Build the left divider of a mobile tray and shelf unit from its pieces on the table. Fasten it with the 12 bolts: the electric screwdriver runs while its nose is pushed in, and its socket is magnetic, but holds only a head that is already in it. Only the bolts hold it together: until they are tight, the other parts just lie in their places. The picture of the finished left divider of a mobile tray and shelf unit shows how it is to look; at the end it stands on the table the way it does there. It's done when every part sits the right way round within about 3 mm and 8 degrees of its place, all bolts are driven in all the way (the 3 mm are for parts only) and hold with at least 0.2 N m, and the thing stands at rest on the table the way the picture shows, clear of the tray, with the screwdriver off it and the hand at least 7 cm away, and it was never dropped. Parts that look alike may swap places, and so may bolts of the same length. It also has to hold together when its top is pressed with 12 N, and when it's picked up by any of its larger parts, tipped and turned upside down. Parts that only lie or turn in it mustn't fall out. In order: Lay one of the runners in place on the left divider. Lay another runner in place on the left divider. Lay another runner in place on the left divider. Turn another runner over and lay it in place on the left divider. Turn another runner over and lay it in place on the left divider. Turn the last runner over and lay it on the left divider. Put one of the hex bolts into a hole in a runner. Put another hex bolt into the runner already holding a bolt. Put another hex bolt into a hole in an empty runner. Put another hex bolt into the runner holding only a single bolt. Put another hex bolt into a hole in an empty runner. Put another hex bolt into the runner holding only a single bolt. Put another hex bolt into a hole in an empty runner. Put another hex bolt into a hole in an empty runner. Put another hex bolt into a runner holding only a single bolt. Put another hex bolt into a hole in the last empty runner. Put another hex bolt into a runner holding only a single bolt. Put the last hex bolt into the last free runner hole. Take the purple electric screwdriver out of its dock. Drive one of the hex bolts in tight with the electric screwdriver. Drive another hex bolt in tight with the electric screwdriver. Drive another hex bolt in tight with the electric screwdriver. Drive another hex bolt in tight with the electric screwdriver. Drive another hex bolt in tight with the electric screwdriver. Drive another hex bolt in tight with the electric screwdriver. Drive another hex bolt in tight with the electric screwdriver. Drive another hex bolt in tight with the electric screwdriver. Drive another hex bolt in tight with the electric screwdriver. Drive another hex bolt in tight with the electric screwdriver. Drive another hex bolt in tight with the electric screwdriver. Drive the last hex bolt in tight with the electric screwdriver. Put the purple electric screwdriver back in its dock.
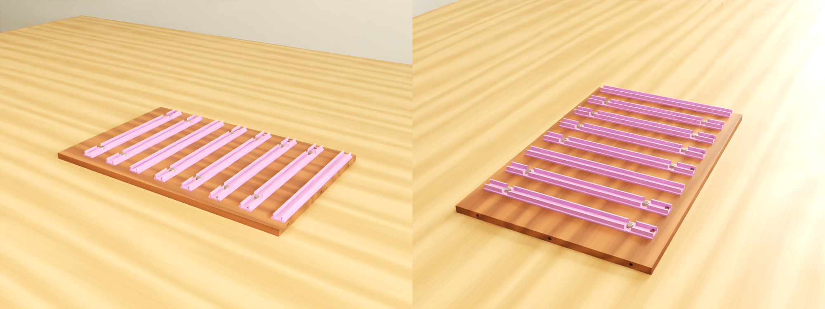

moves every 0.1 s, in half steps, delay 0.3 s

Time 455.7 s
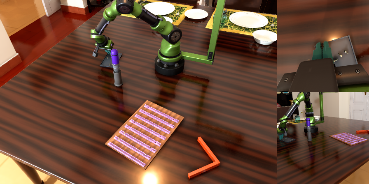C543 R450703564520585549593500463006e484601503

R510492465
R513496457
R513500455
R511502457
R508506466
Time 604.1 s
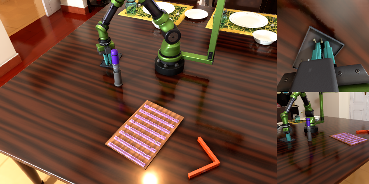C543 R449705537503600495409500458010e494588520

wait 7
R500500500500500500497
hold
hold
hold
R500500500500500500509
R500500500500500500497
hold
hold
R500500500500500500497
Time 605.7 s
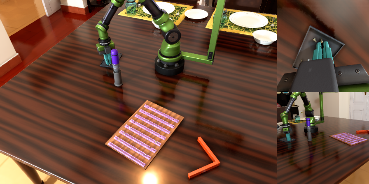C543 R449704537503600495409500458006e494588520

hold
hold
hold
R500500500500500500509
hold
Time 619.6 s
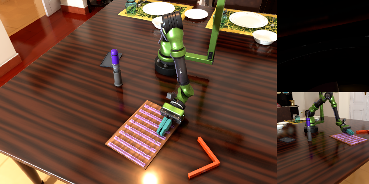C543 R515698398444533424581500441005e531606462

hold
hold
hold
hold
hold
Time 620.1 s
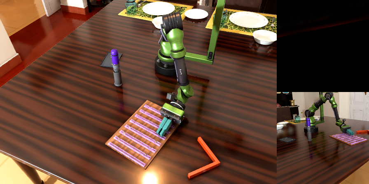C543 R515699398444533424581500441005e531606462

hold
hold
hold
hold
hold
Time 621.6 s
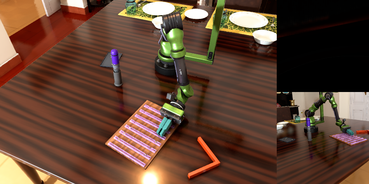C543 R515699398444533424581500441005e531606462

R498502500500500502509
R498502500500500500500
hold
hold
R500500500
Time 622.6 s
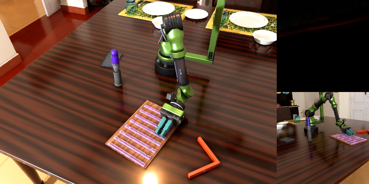C543 R515699398444533424581500441014e531606462

hold
hold
hold
hold
hold
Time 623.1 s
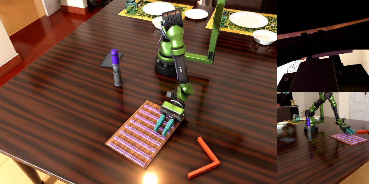C543 R515696398444533424581500441028e531604463

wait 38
R498500502500502500503
R492500507502508498500
R481500517504518496500
R464496534506534494500
R447496549508548493503e483490511
R434498560509560489495
R428502570509570485500
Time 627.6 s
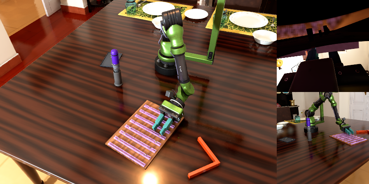C543 R512696401438536430575500434031e531604464

R425502571507574482500
R423500573505574480500e455500511
R421498573503574480500
R419498573501574480500
R424500569497574482500
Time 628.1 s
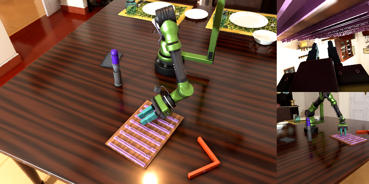C543 R494696418415549478525499403026e525602466

R426504569495574482500
R428504568493574482500e437514520
R430502566491572483500
R430498562489570487500
R430498562489568487500
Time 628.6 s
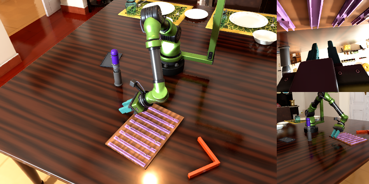C543 R475696435427562528464499407026e511602471

R432498562487568489500
R436498560485566491500e441518538
R438498558484564495500
R438498558484564495500
R442500559484566497500
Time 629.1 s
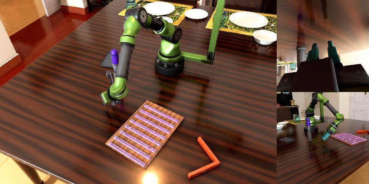C543 R455696453469576558412500453026e496606478

R446502559484566499500
R454502563484566503500
R460500570482568505500e464500568
R467498574482570507500
R475498575483572509500
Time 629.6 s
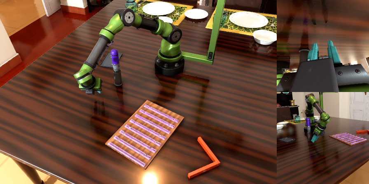C543 R440696468507585553401500512026e482611489

R489500575485574511500
R499502578487574513500e516458557
R507502579487574515500e532448532
R511500579489576517500e543446517
R519500577493576518500e548448507
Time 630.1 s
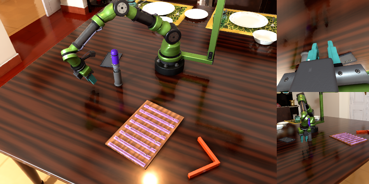C543 R433696486526592530425500566026e476608508

R527500576495576518500e550452507
R534502570497576520500
R538504566501576520500e551458513
R540504567505576518500
R540504567507576518500
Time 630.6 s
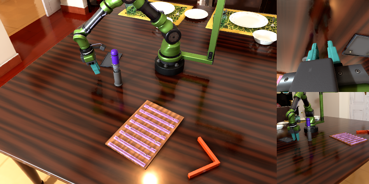C543 R438696509520598502492500600026e487594514

R540508565509574517500
R540514561509570515500
R535516550509560513500
R526516538509546509500
R514512525506528504500
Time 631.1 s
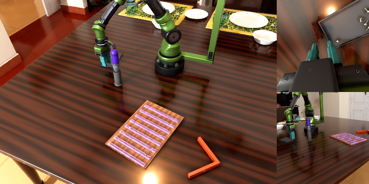C543 R449698527502600499558499581026e499585517

R507508514504514502500
R504504506
hold
hold
hold
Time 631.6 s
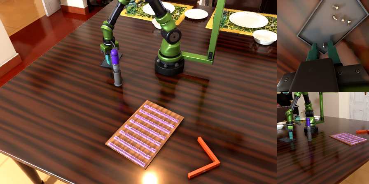C543 R454701534497600505580500560026e502583516

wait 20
R500502500500500500490
R502508500500496500500
R502512500500494500500
R502514500
R502512498
R500512500
R500510500
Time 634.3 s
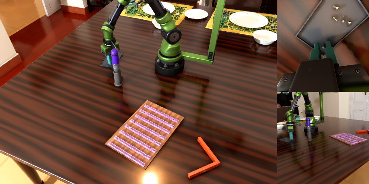C543 R454703535497600505579500562016e501584516

hold
hold
hold
hold
hold
hold
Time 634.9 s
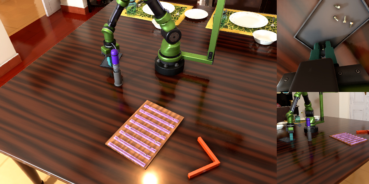C543 R454705534497600505578500562016e500585517

hold
hold
hold
R500506500500500500497
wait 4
R500506500500500500497
hold
R500506500502500500497
hold
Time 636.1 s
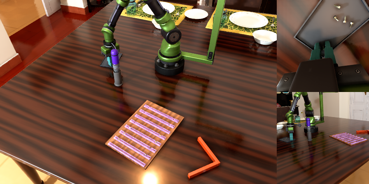C543 R454705534497600504578500562014e499585517

R502506500500500500497
hold
hold
hold
hold
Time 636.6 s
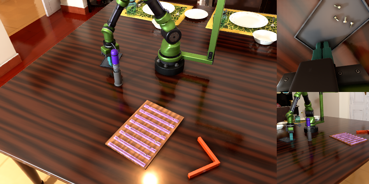C543 R454705534497600504578500562007e499585517

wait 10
R500504504
R498502508
R489500517
R480496529
R476496531
R481500523
R489504511
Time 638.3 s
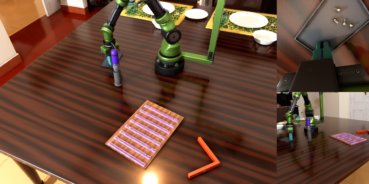C543 R453705536497600504578500562006e499585517

R496504504
R500502500500498500505
hold
R500502500502500500500
hold
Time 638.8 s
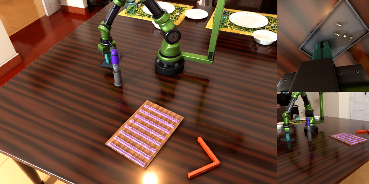C543 R449705541497600504578500562006e496587519

R500502498
R504502496
R509500491
R513498483
R513498481498500500511
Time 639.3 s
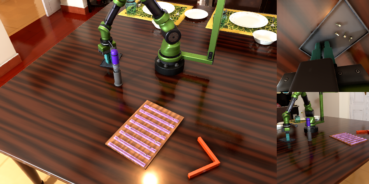C543 R449705541497600505578499562011e496587519

R511498487
R507500490500500500500
R502500496
hold
hold
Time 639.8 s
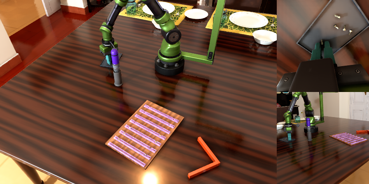C543 R452704537497600504578500562011e498585518

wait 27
R500500500500500500494
hold
hold
R500504500500500500504
R500506500
hold
hold
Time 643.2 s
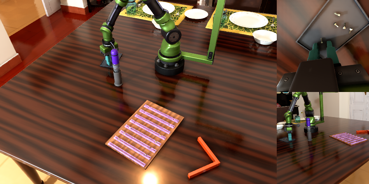C543 R452704537497600505578499562022e498585518

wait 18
R500502498
R502500498500500500494
hold
hold
hold
hold
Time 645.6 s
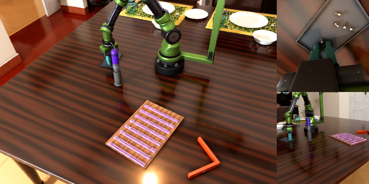C543 R452705537497600504578500562016e498585518

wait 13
R498498500
hold
hold
hold
hold
hold
hold
hold
hold
hold
hold
hold
R500500500500500500497
hold
R500500500500500500509
R500500500500500500497
hold
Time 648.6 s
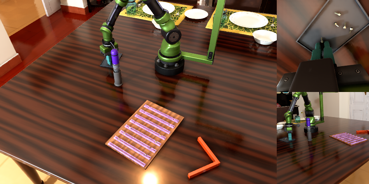C543 R452704537497600504578500562010e498585518

hold
R500500500500500500509
hold
hold
hold
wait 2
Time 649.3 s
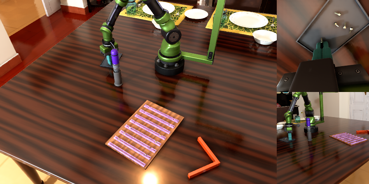C543 R452704537497600504578500562005e498585518

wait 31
R500498500500500500504
R500494498
R495488492500494500500
R487480481496484496500
R478474467493474492500
R469472452489462489500
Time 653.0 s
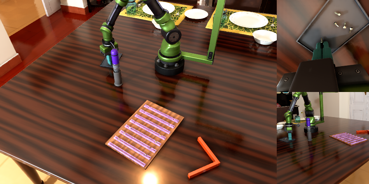C543 R452704537497600504578500562006e499585517

R460476439489452485500
R450482429489446483500
R447486425489442481500
R445488424489442479500
R447488425493444480500
